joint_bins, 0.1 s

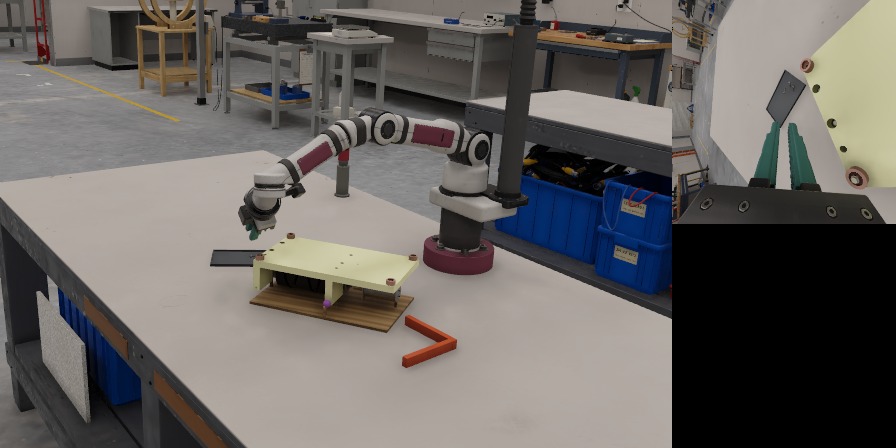R joints -4 69 44 -80 110 -17, 498 -138 125, -25 -72 -65, -2 67 -74, 11. Camera 1306 1280 699, -56 -77 -32, -81 58 4

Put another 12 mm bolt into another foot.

131 127 127 133 127 139 37
